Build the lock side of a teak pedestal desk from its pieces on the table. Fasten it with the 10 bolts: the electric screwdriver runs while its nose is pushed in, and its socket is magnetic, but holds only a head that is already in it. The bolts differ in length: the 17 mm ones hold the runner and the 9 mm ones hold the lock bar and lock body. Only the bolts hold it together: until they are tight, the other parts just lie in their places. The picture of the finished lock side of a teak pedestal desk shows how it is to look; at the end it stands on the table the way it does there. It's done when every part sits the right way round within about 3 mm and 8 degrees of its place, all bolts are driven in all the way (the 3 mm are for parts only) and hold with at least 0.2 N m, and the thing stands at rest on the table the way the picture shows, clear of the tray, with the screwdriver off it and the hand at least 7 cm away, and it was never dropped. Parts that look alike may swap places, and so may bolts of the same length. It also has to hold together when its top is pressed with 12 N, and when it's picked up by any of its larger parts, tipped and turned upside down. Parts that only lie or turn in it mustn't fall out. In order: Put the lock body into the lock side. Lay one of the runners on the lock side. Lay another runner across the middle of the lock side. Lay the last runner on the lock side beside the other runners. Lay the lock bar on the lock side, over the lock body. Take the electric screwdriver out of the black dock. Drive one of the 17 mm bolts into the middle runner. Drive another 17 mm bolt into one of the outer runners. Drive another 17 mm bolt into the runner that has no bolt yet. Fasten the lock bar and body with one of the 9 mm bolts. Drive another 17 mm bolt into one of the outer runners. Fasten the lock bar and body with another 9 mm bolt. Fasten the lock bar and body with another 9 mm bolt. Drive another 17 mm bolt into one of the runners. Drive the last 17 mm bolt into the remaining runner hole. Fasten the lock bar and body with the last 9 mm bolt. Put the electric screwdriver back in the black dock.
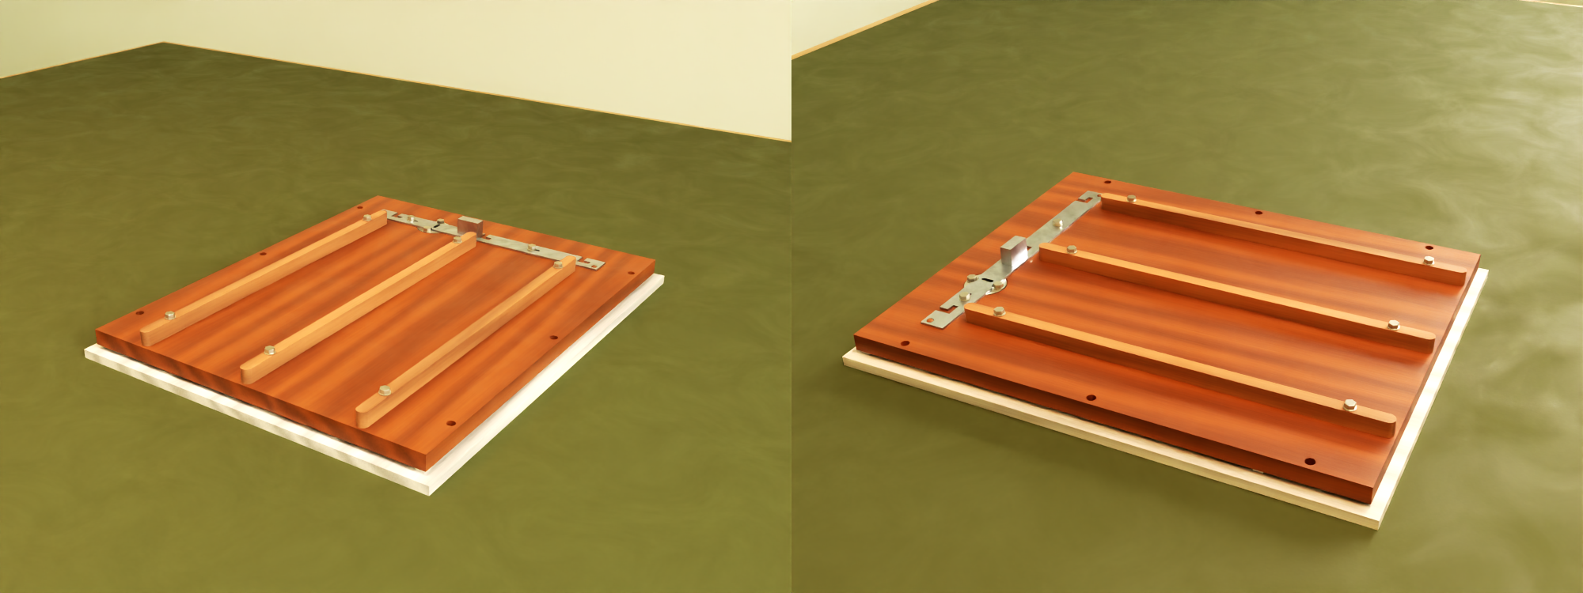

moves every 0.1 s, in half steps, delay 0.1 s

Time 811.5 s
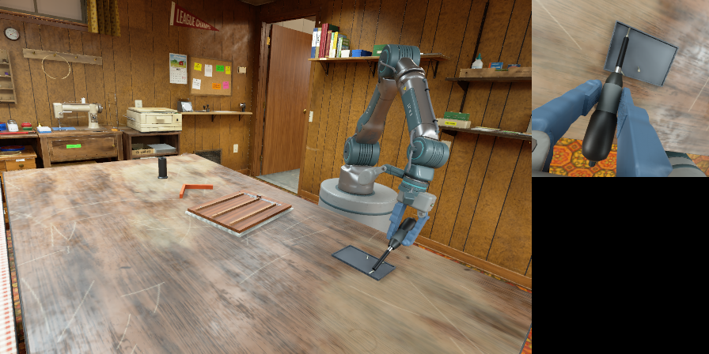C517 R597599442481598498433489574030e608473515

hold
R499498502
hold
R499498502
hold
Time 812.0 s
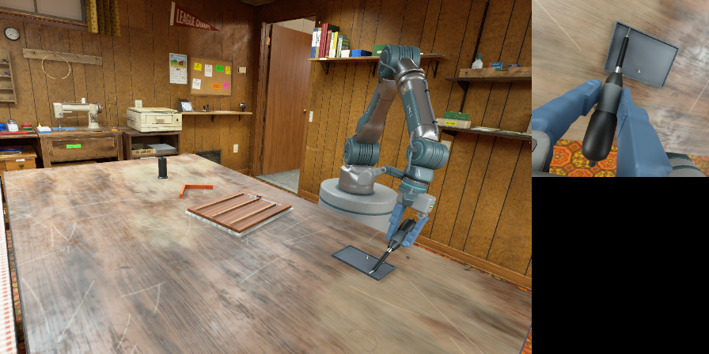C517 R596600442481598498433489574030e608473514

R501496503
hold
hold
hold
hold
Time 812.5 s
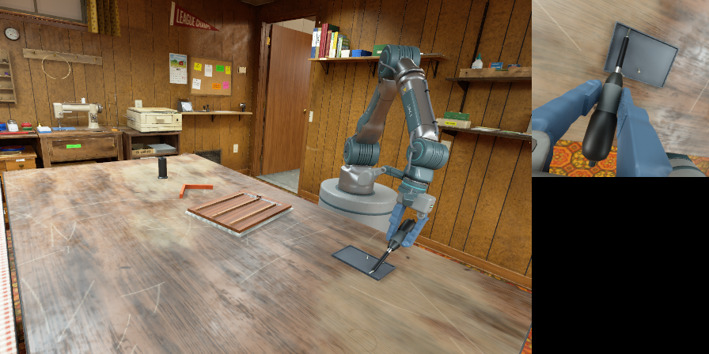C517 R596600442481598498433489574030e608473514

hold
hold
hold
hold
hold
hold
hold
R499496502
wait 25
R499498502
R497498501
hold
hold
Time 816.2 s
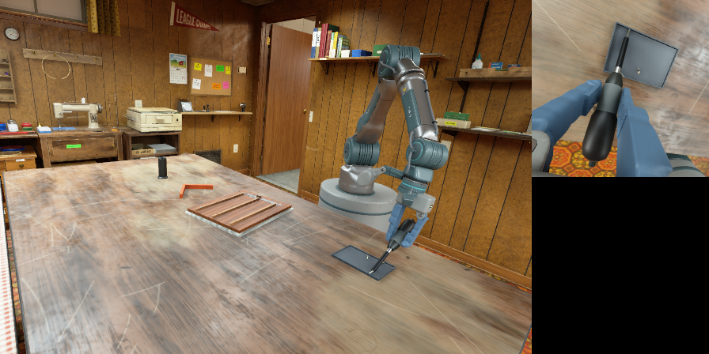C517 R596600441481598498433489574030e607474514

hold
hold
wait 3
R499496502
R498494503
hold
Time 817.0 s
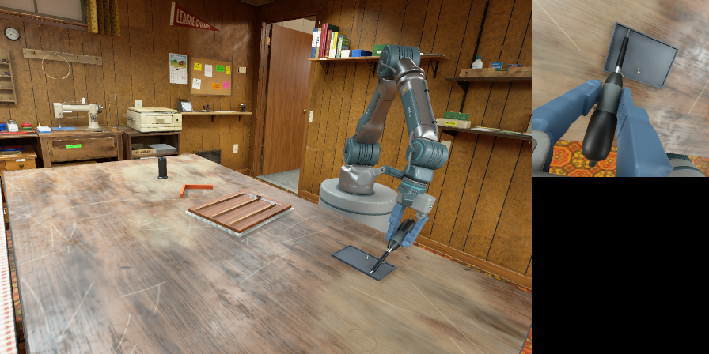C517 R596600441482598499433489574030e607474514

R498494503500500500500
hold
R499494502
R499494502499500502500
R499496502496500502500
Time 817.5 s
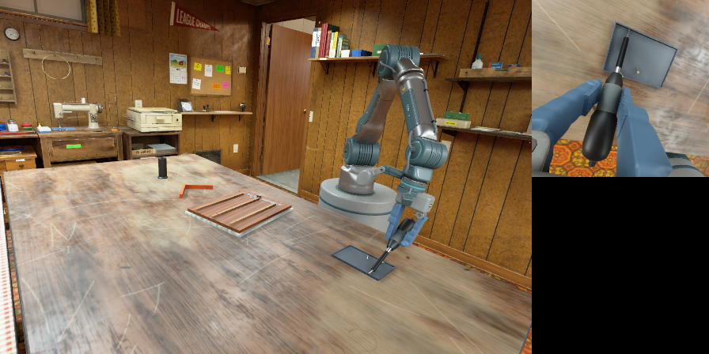C517 R596599442482598499433488573030e607473514

R499498502494500506500
R501498503494500506500
R501498503496500507500
R501500503497500505500
R501500503497500505500
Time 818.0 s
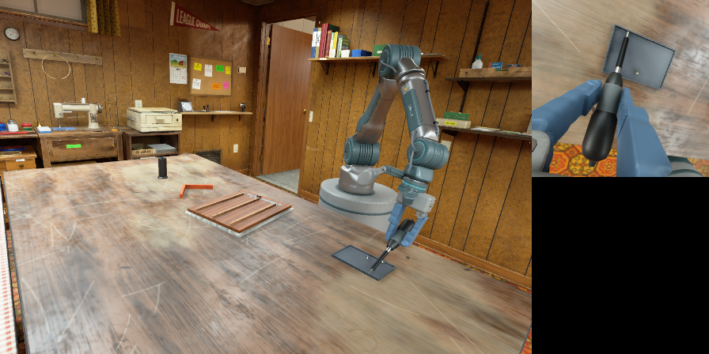C517 R596600442477597495434488574030e608473515

R501500503495500504500
R501500503495500504500
hold
R499498502498500503500
R499496502
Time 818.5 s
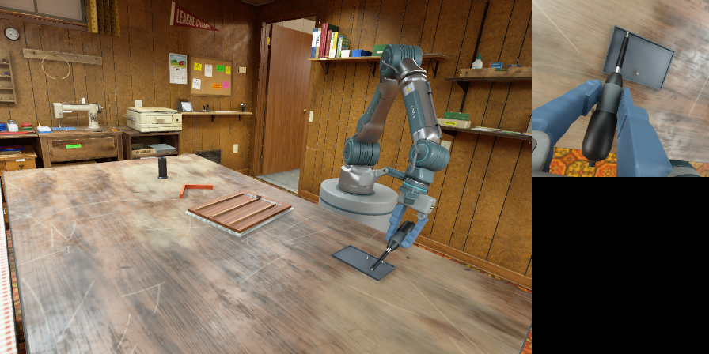C517 R596601442474596493434488574030e609473516

hold
R497494501
hold
hold
hold
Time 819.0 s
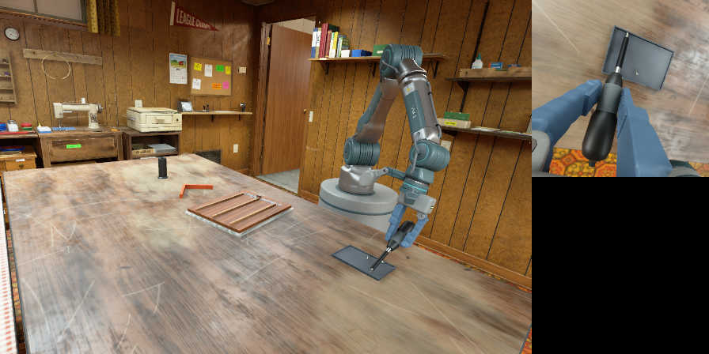C517 R596600442474596493434488574030e609473516

hold
hold
R499494502
R501494503
R502492504
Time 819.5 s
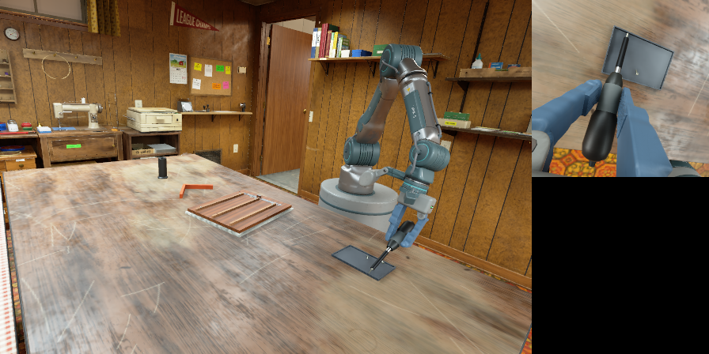C517 R596600442474596492434488574030e609472516

R506492506
R507490507
R507490507
R506490509
R504492512
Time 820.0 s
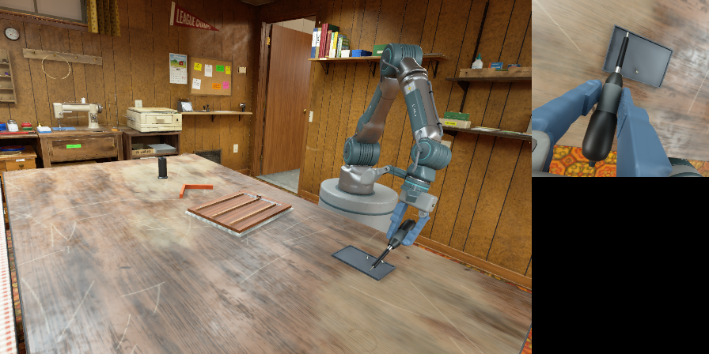C517 R597599443474596492434488574030e610472518

R501494513
R501494510
R500494507
hold
hold
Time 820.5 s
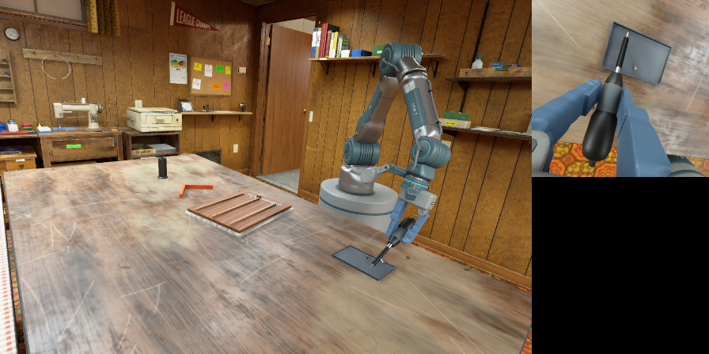C517 R597599445474596492434488574030e610471519

hold
hold
hold
hold
hold
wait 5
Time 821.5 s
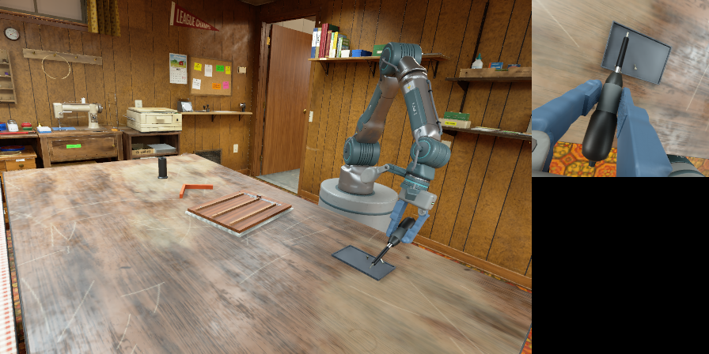C517 R597599445474596492434488574030e610471519

hold
hold
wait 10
R499492502
R499476502
R496460502497504498500
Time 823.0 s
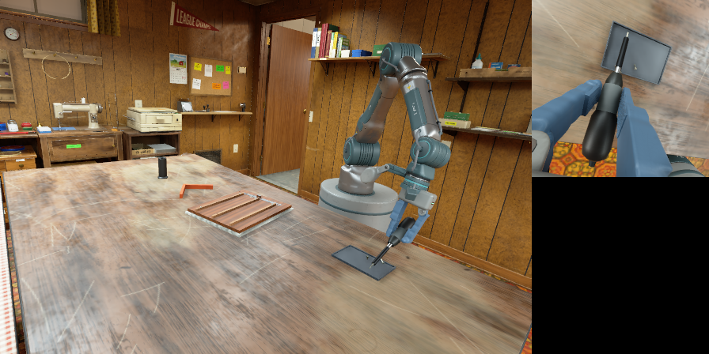C517 R597598445474596492434488574030e610470520

R488446507493512496500
R473444511491522492500
R456450516490532486500
R439460519492540483500
R427470516494546479500
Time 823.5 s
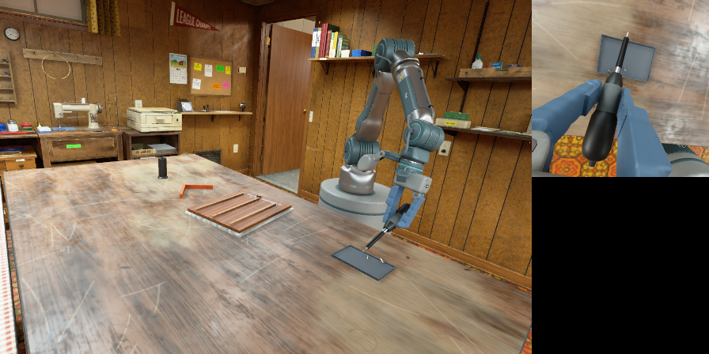C517 R589586447481598491451499587030e605466530

R422474513493550478500
R420476511493554478500
R420476511491554477500
R417474509491554474500
R411474510490554476500
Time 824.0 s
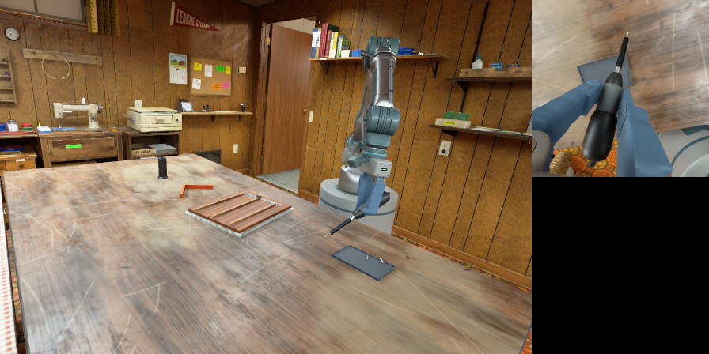C517 R570581450495599490492510599030e595465533

R407472513488554475500
R405472516487554477500
R402474516485554476500
R401478518484552477500
R402482516484550477500
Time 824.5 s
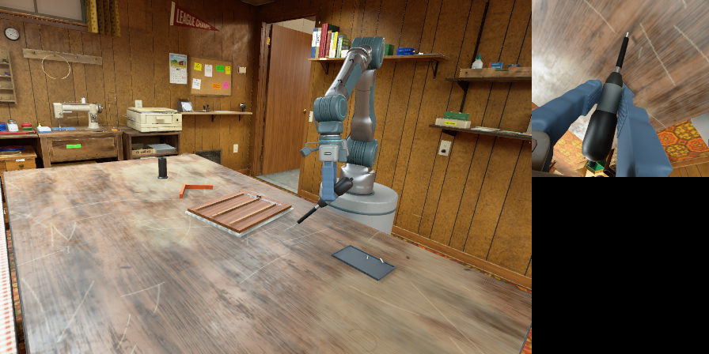C517 R546575453511597477542516589030e584466537

R404480518485548480500
R402480521485546480500
R398478526483544482500
R397482532482542481500
R399484536482542483500
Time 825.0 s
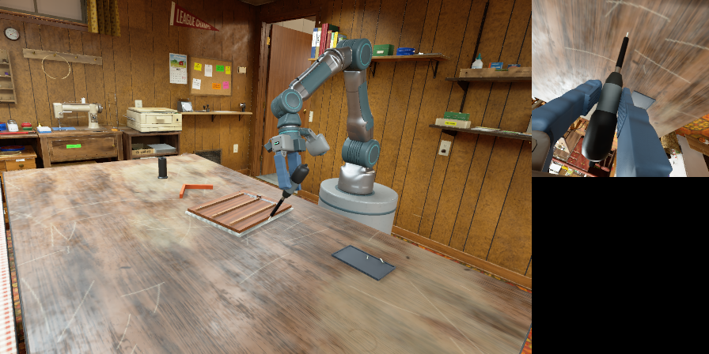C517 R520571458515590458577516562030e573468540

R400484541482542483500
R403482544481540485500
R406484548481538485500
R409488550483536486500
R414490546483534489500
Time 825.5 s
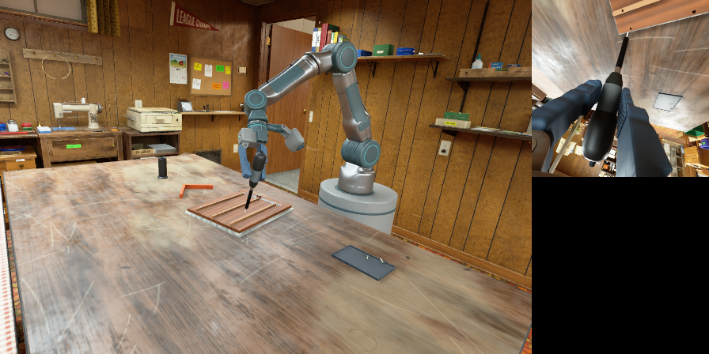C517 R493568470509578439596508526030e562471547

R423492540485530490500
R429494537486526493500
R435498536487522494500
R443504534490520493500
R451506530492516494500
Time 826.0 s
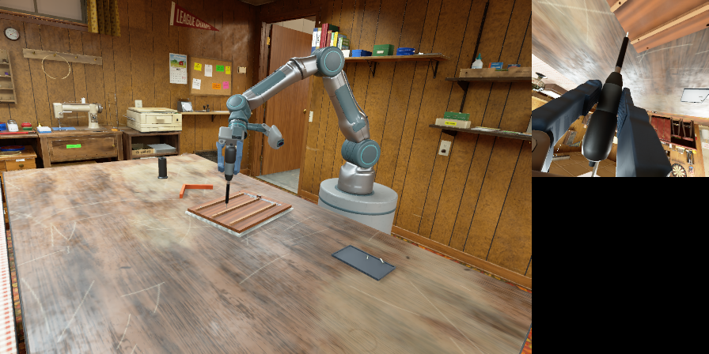C517 R476567479501570429600503505030e553475551

R466514523495512497500
R477518516497508498500
R491520506
R499516502498502499500
R503508499
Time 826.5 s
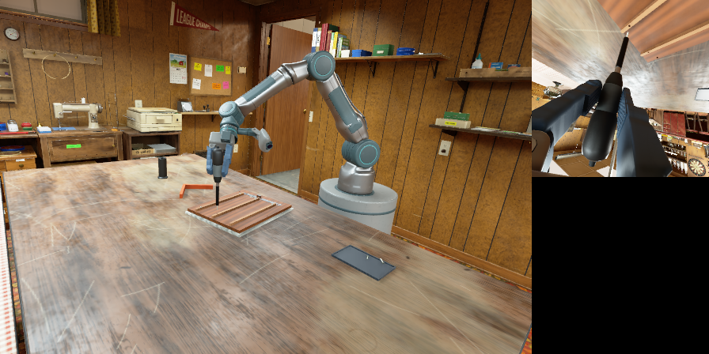C517 R468572483498568427600499497030e548478552

hold
hold
hold
hold
hold
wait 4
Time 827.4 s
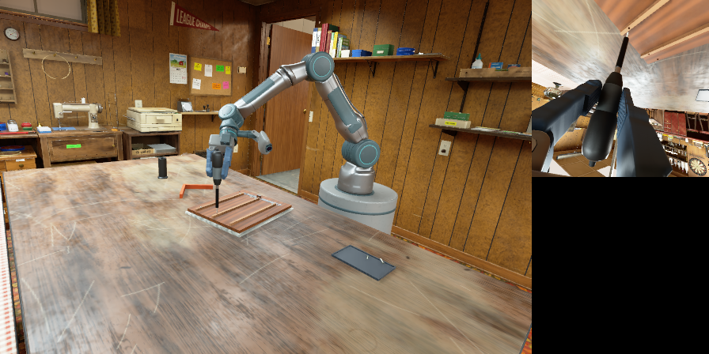C517 R468573483498568426600499496030e548479552

hold
hold
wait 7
R503496502
R502498504
R501498506
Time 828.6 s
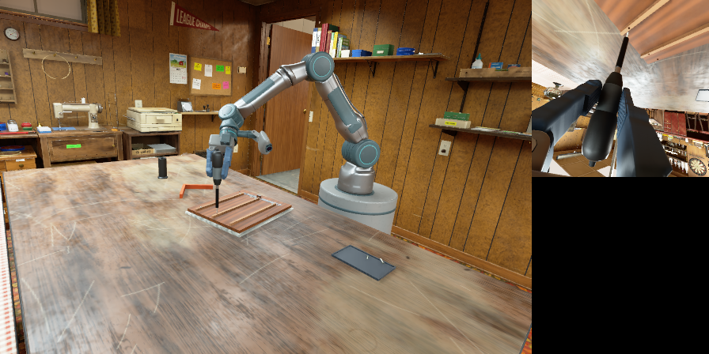C517 R468573483498568426600499496030e548479552

R500500507
R499500504
R501502503
R503500499
R504500501
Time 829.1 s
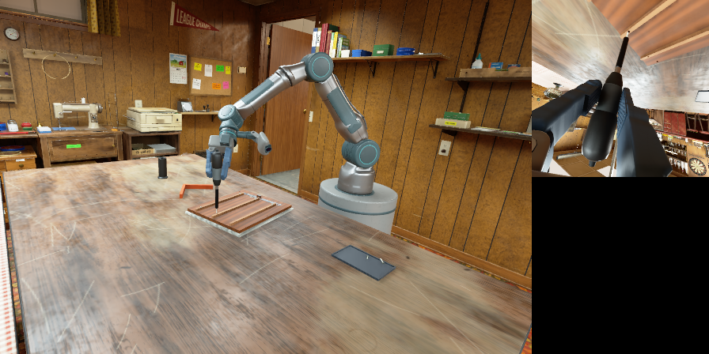C517 R468575484498568426600499496030e547479553

hold
R502498501
R502500501
R502500501
R503496499
